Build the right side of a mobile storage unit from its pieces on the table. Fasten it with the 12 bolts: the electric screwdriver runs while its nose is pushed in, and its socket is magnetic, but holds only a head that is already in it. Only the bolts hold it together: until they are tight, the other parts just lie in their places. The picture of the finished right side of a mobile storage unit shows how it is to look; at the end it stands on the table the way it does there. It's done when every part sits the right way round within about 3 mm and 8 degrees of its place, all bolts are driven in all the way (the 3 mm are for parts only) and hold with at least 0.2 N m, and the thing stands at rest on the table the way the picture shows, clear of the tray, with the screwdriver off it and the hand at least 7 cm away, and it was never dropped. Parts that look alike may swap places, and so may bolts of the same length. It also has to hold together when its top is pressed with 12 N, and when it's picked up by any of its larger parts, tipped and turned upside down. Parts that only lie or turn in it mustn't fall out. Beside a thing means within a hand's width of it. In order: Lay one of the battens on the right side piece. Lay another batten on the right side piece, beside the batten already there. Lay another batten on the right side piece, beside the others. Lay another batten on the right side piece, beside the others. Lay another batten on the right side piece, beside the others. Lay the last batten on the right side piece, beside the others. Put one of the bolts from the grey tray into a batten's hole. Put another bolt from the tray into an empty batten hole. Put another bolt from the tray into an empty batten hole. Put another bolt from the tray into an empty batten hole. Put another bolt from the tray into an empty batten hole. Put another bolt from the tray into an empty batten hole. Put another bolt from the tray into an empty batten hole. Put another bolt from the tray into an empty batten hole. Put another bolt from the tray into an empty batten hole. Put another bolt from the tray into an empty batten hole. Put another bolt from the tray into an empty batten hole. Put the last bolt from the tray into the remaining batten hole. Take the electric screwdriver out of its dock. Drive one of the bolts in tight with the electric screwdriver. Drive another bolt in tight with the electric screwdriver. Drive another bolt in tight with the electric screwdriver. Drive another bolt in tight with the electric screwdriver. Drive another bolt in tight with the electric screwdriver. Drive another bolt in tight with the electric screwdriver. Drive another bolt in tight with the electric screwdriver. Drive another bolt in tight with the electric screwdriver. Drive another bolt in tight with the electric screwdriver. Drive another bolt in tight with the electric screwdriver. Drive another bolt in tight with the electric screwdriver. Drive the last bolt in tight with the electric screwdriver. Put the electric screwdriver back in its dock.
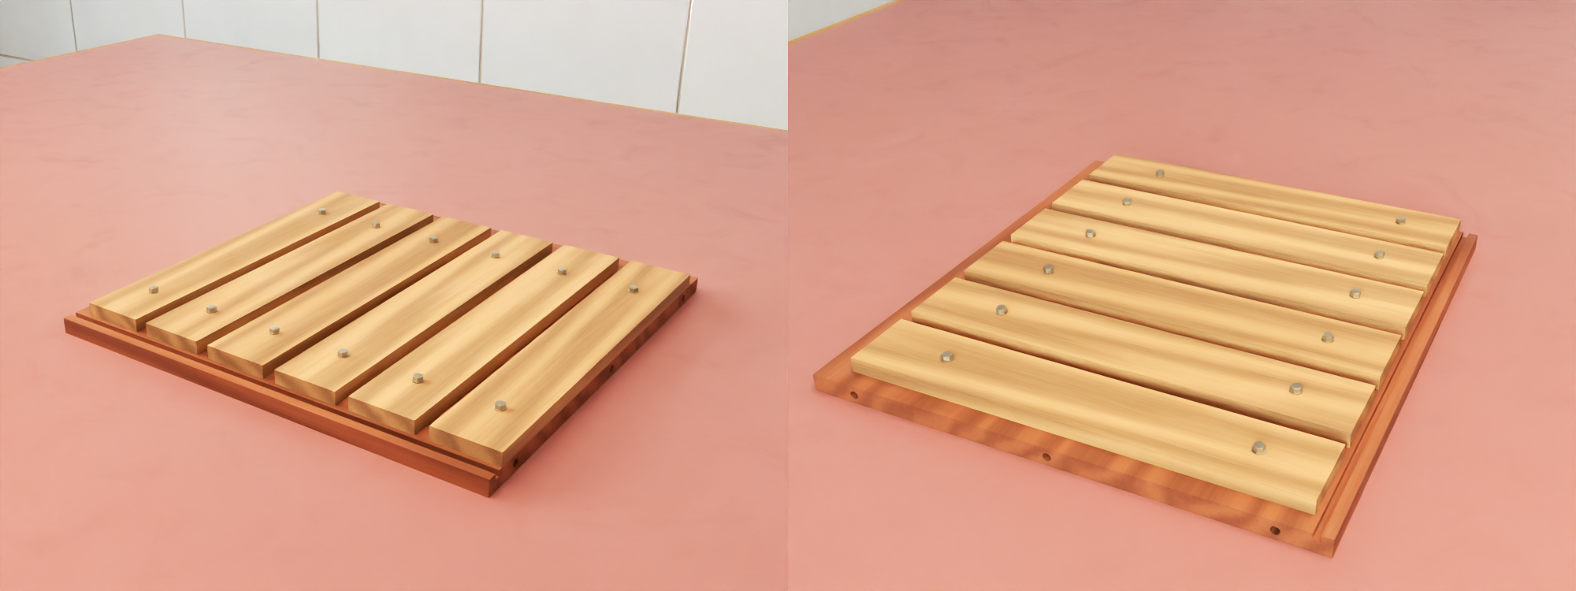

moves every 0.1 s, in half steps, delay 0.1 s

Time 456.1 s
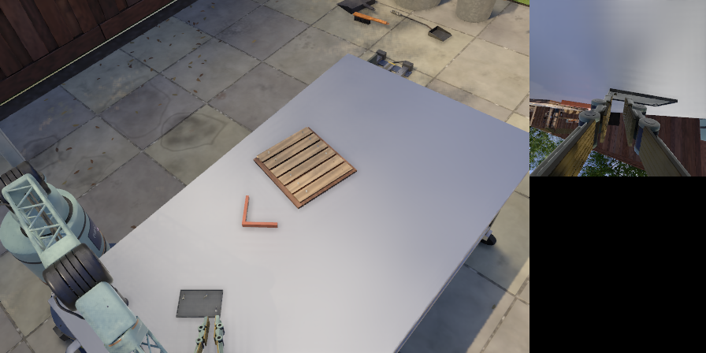C551 R423844382493542591400502491022e366729371

hold
hold
hold
hold
hold
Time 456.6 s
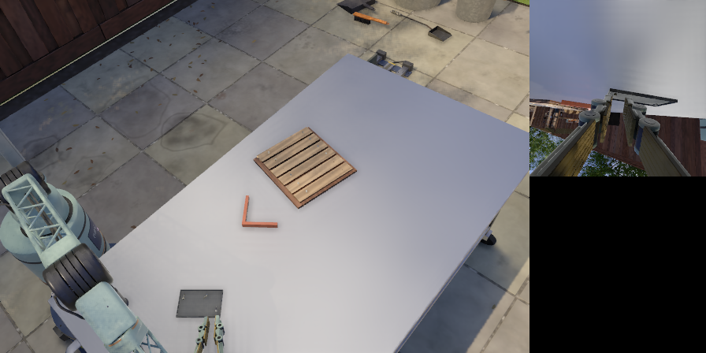C551 R423844382493542591400502491022e366729371

hold
hold
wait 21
R501502504500502500488
R501504516500504500500
R498504530500504500500
